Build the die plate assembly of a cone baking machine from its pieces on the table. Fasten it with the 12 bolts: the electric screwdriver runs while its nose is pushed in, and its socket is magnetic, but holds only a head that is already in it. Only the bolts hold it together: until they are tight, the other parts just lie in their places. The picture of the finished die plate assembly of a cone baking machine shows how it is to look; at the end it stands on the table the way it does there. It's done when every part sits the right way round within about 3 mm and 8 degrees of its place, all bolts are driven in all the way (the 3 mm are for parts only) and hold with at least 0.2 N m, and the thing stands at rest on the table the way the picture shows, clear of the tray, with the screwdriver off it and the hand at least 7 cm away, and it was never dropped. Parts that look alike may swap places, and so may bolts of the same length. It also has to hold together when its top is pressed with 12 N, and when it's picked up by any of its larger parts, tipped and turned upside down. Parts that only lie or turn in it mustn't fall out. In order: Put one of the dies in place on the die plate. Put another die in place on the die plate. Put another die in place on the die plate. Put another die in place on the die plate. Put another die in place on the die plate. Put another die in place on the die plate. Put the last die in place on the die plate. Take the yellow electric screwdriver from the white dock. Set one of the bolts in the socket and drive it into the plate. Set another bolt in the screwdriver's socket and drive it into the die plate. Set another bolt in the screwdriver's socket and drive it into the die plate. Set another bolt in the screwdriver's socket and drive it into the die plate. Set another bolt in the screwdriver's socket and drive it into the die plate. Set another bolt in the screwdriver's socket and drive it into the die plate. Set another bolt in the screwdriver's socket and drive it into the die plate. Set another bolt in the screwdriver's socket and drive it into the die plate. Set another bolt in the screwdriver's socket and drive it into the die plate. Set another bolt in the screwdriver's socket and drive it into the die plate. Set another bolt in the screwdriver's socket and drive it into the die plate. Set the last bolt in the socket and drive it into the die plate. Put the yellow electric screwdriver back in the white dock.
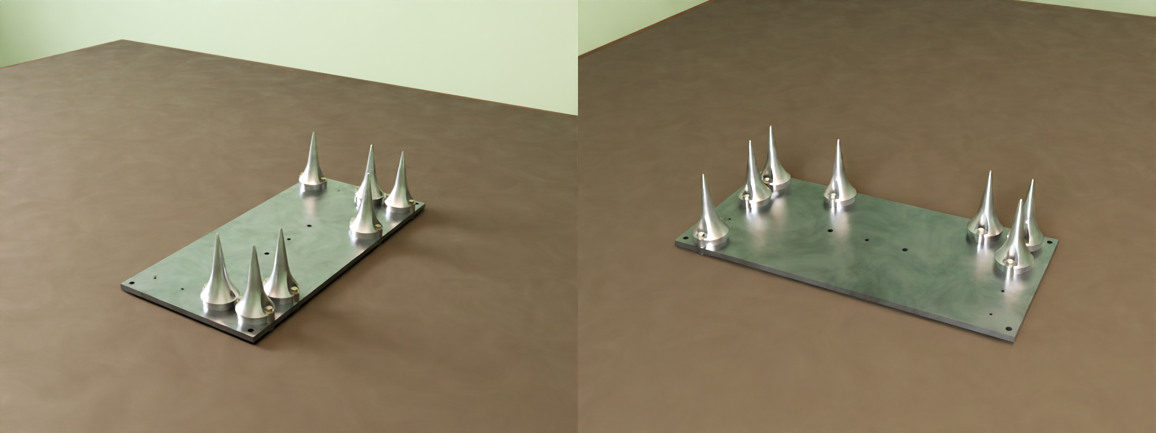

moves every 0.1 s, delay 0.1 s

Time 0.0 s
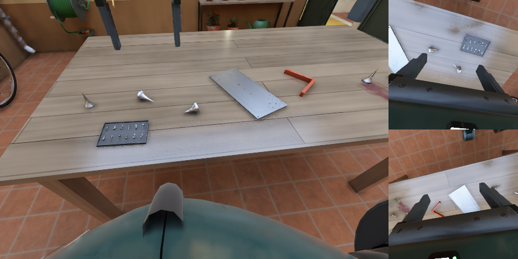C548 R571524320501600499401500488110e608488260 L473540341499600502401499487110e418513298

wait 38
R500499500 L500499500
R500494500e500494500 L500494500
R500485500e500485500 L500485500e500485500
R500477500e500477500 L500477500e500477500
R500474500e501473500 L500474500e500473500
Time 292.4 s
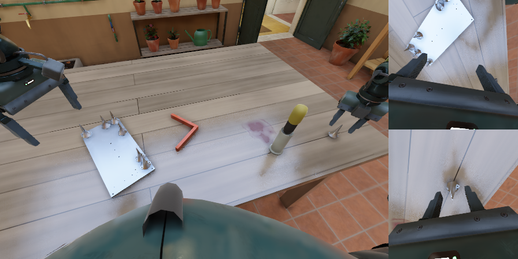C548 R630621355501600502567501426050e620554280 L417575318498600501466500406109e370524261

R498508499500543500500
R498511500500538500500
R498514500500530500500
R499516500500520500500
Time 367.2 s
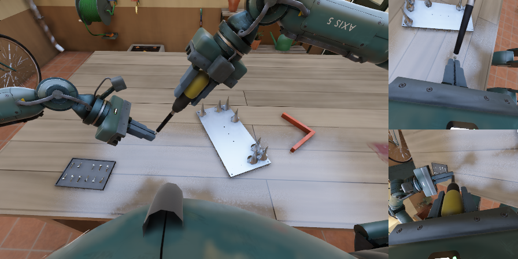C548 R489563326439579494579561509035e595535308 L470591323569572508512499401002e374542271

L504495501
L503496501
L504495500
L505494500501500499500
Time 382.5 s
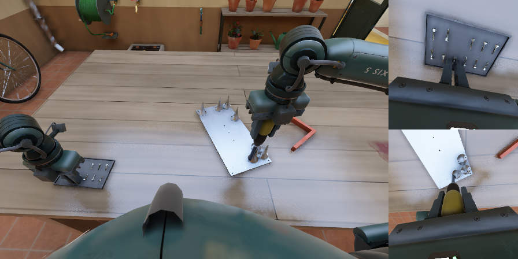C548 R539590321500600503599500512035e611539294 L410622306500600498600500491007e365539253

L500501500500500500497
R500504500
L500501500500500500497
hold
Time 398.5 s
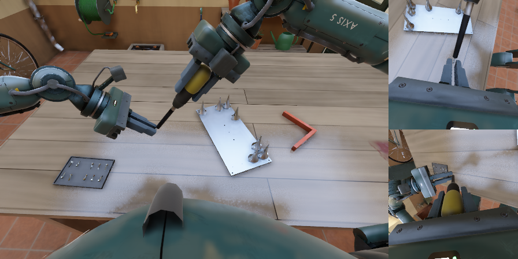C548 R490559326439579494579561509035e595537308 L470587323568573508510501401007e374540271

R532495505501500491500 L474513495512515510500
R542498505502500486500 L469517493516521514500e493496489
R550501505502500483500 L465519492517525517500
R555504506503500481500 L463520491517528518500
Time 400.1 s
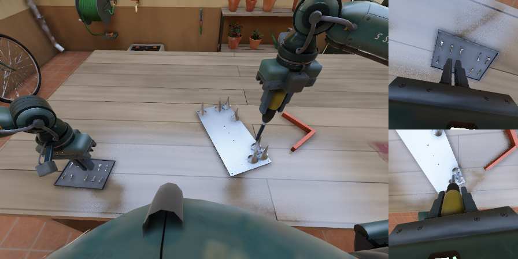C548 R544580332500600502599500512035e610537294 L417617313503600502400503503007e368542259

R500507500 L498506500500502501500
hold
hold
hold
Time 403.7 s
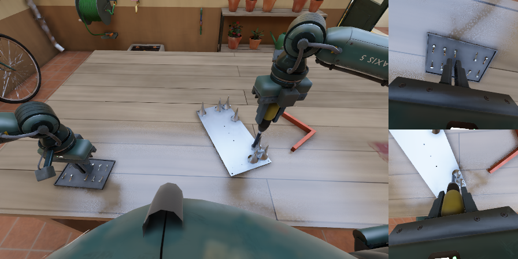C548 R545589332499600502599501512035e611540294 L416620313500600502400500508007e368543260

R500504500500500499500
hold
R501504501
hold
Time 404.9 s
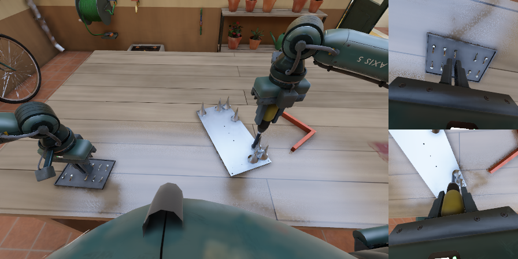C548 R545590332499600502599500512035e611540294 L416620313500600502400500508007e368543260

R501504500e500515500
hold
hold
R501503501
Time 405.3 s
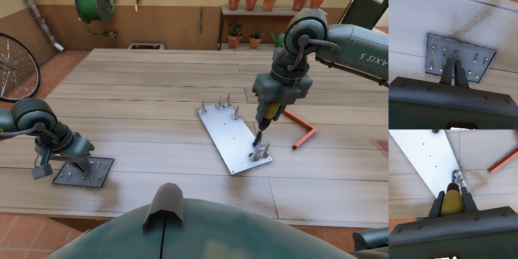C548 R545587332499600502599500512035e611542294 L416617312500600502400500508007e368542259

hold
hold
R501504500
L500501499
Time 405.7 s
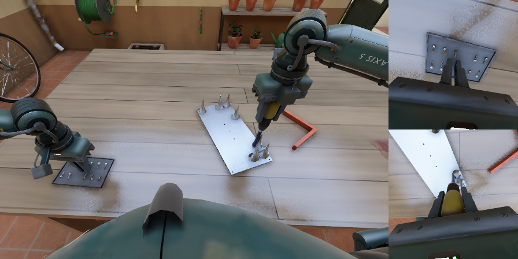C548 R545588332499600502599500512035e611542294 L416617313500600502400500508007e368542259

R501505500 L500501498
L500502496
L500503495500500501500
L499504495
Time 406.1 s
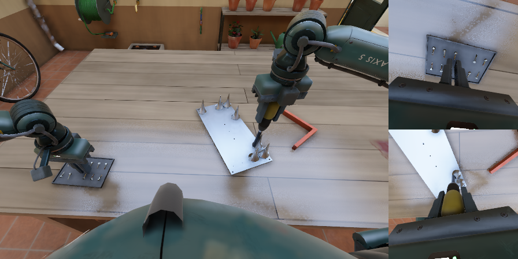C548 R545588332500600502599500512035e611542294 L416618311500600502400500508007e367542259

L499504496
R501505501 L500504497
L500504498
L500504500
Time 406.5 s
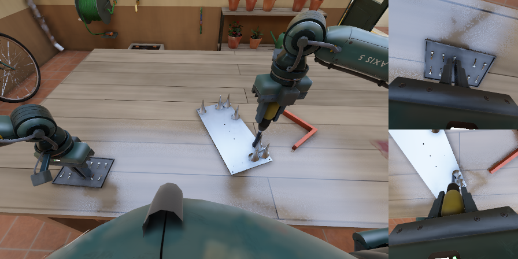C548 R545588333500600502599500512035e611542294 L416620310499600502400499508007e367543258

L501503501
L501502501
R501505500
hold
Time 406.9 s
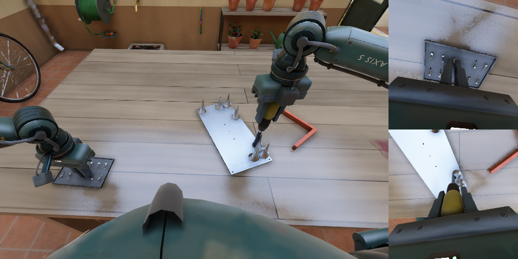C548 R544589333500600502599500512035e611542295 L416620310499600502400499508007e367543258

hold
hold
R501505501
hold
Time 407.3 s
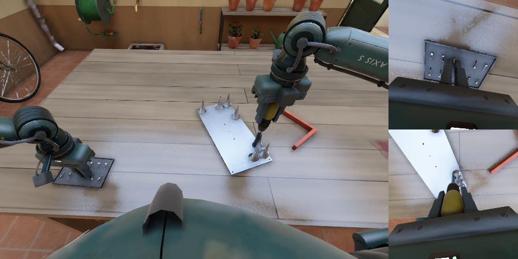C548 R544589332500600502599500512035e611542294 L416620310499600502400499508007e367543258

L500502500500500500497
hold
L499502500500500500497
R501505500
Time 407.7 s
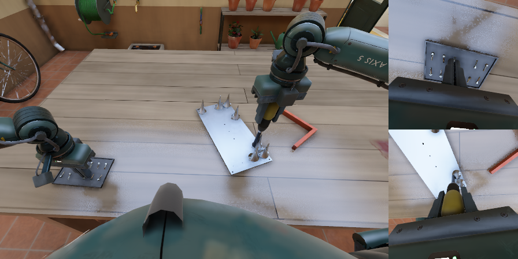C548 R544589333499600502599500512035e611542295 L416620310500600502400499509001e367543258

hold
hold
hold
hold
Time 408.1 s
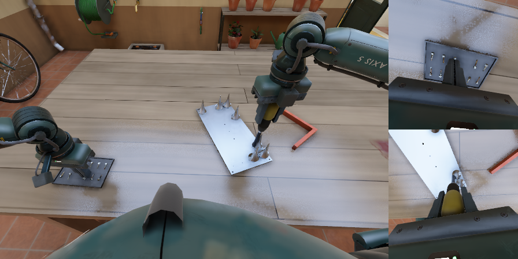C548 R544589332499600502599500512035e611542294 L416620310500600502400500509001e367543258

R501505501
hold
hold
hold
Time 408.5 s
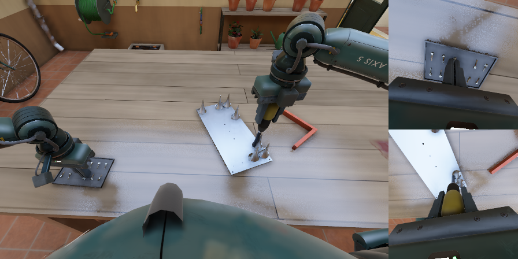C548 R544589333499600502599500512035e611542294 L416620310500600502400500508001e367543258

hold
hold
hold
hold
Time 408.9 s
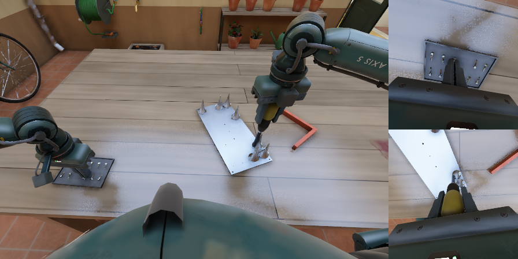C548 R544589333499600502599500512035e611542294 L416620310500600502400500508002e367543258

hold
hold
hold
hold
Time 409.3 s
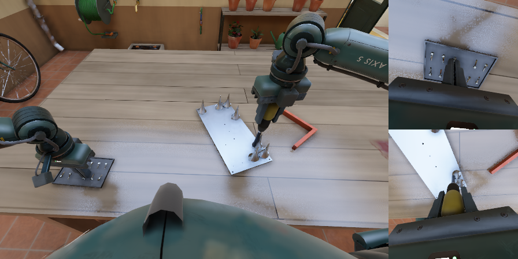C548 R544589333499600502599500512035e611542294 L416620310500600502400500508002e367543258

hold
hold
hold
hold
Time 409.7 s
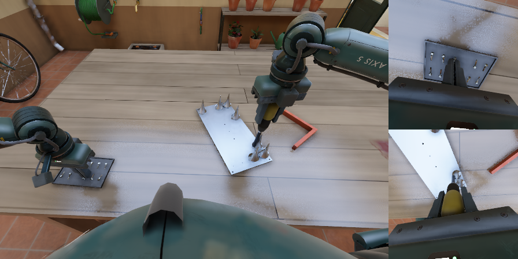C548 R544589333499600502599500512035e611542294 L416620310500600502400500508002e367543258

hold
hold
hold
hold
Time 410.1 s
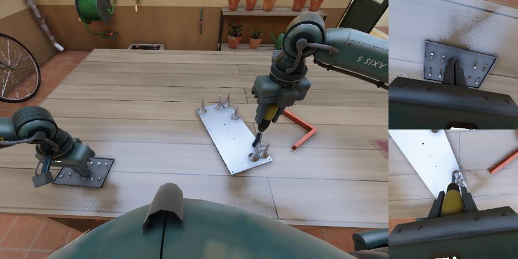C548 R544589333499600502599500512035e611542294 L416620310500600502400500508002e367543258

hold
hold
R501503500 L500500501
R501499500 L501496501500499500500
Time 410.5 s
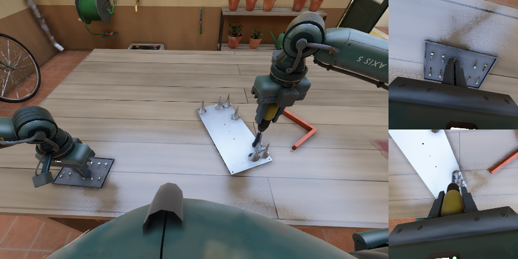C548 R544589333499600502599500512035e611542294 L416620310500600502400500508002e367543258

R502494500 L504491501500495498500
R501486500 L510485502500490495500
R501475500 L516481504500483492500
R499468500 L523478506500475489500
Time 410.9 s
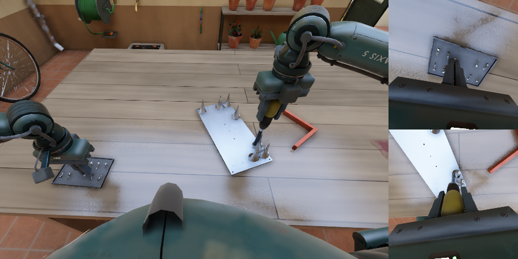C548 R545585332500600502599500512035e611541294 L418616310504600503400504498002e367542257

R496467500500500501500 L528478508498469486500
R490469500500500504500 L532479509496466484500
R481474499499500507500 L534482510494465483500e502498506
R471480497499500510500 L536485510492465482500
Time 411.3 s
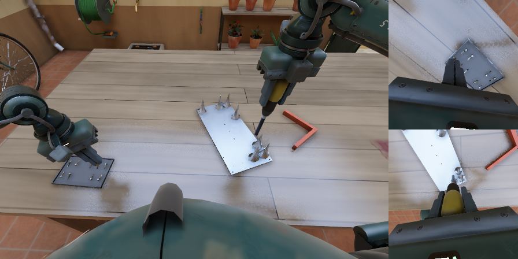C548 R541571332495600502599505512035e608536297 L432606314525597505417524449002e367541259

R462485495498500513500 L537486511490465482500
R454489494498500515500 L539486511487466482500
R450491494497500517500 L539485512486467481500
R449491493498500518500e488503510 L538485511484468481500e506501512
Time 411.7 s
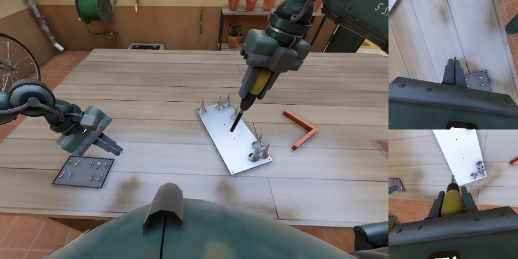C548 R522565330474597499596526511035e602537302 L449600318547588506460528413002e370542263

R450491492498500518500 L537484510483470482500
R450490492498500518500 L535482509483474483500
R451491493497500518500 L531481508484478485500
R456492495498500516500 L526483506487483488500
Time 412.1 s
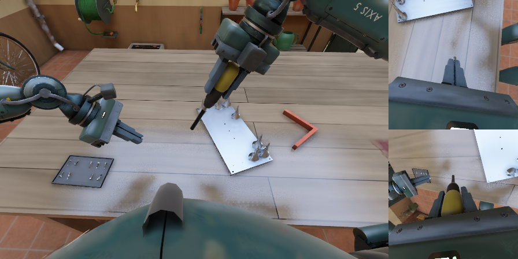C548 R503561327454589496588547510035e598538305 L462593322562578507497512401002e372542267

R465494497498500512500 L520486504491489492500
R476495498499500509500 L513490501496495496500
R486497499499500506500 L507494501499498498500
R494498499 L503497500
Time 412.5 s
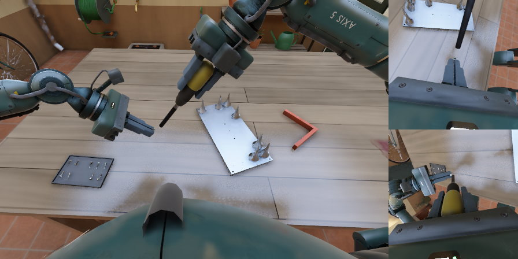C548 R490558326440580494579560509035e593541309 L469588323569572508512500401002e374542270

hold
R500500500
hold
hold
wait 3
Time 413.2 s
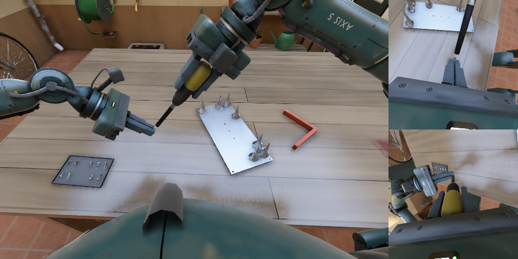C548 R489558326439579494579561509035e592541309 L470588323569572508512500401002e374542271

hold
hold
L500499500
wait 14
L501499499
L501497499
L502496500
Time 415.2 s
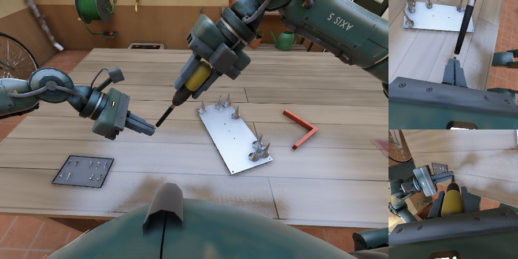C548 R489558326439579494579561509035e592541309 L470587323569572508512500401002e374541271

L503496500
L503496500
L503495500
L504495500499500500500
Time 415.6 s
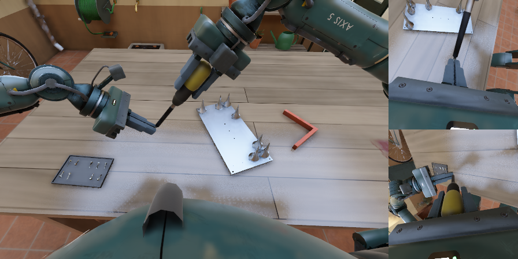C548 R489558326439579494579561509035e592541309 L471586323569572508512500401002e374541271

L505494501
L505493501
L505492501
L505493500
